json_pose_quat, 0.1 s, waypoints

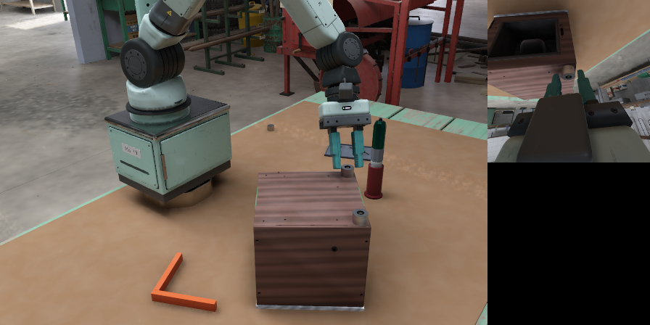R 494 50 215, 34 -34 -88, 71 71 0, 34. Camera 890 -694 634, -61 66 -45, 75 66 -4
{"arm": {"position": [0.494, 0.050, 0.215], "rotation": [0.228, 0.371, 0.895, -0.094], "gripper": 0.034}}

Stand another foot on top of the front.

{"arm": {"position": [0.485, 0.057, 0.235], "rotation": [0.228, 0.371, 0.895, -0.096]}}
